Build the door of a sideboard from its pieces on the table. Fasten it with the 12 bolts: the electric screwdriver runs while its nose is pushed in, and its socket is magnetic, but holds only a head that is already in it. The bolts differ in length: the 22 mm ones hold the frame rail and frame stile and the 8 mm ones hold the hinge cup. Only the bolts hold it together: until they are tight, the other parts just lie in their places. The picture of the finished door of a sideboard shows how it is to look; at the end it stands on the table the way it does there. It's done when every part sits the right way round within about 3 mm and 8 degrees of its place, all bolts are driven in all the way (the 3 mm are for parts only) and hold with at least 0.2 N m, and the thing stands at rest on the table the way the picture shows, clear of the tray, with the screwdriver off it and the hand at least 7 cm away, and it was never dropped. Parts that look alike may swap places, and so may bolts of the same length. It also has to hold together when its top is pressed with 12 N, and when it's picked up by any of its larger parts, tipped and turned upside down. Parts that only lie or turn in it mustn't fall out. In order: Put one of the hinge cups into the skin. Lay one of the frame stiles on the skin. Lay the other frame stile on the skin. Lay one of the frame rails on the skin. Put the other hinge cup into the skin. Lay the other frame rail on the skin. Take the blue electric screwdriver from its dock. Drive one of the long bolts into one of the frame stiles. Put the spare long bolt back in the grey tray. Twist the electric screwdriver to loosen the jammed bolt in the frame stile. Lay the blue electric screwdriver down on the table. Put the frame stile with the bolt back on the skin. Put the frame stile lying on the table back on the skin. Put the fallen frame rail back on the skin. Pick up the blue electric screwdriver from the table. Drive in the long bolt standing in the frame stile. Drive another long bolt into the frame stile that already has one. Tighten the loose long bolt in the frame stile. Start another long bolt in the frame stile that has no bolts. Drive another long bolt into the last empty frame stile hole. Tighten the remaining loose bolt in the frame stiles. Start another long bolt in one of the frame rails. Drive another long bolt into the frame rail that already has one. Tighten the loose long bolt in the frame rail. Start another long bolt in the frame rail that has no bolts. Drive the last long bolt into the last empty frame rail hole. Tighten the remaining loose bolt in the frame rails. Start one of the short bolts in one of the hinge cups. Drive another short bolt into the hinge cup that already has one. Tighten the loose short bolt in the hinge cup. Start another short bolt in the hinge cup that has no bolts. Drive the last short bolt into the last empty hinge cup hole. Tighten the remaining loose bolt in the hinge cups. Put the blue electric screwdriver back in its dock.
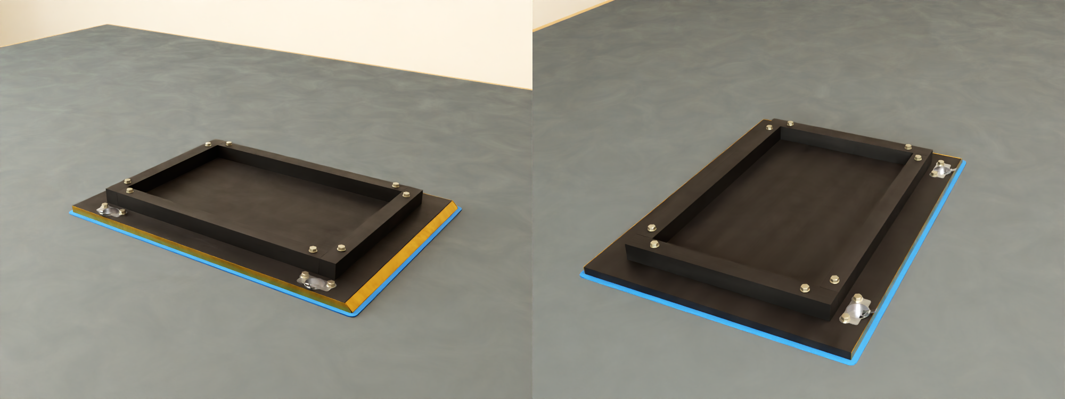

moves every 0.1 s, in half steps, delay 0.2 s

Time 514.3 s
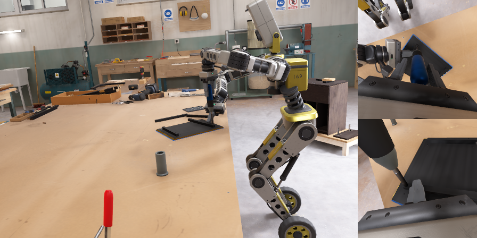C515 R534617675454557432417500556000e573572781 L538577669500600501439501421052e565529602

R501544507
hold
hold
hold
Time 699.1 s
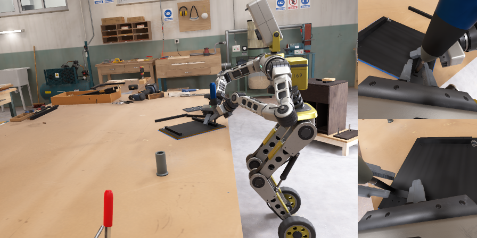C515 R529621678454558433417500556000e574572782 L541612673444560558573502569026e611590583

L502506499502548496500
L499504498503550495500
L499504498503552495500
L502504499505556496500
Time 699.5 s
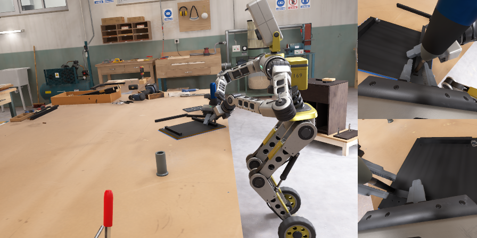C515 R529621678454557433417499556000e574572782 L541613674458560568586500552026e607580578

L504506502505562496500
L504504502506568495500
L504502502505570493500
L504500499505570493500
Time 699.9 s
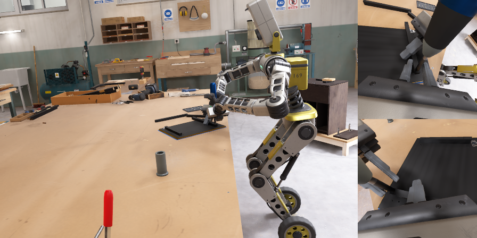C515 R529621678454558433417499556000e574572782 L542613673491559580599497514026e600580580

L504500499503572495500
L504502499502572493500
L503502497502570493500
L500502497500556494500
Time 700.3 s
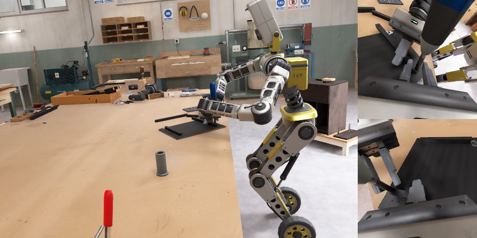C515 R529621678454558433417499556000e574572782 L543613673535555576593493463026e585588593

L500502497500530497500
hold
hold
hold
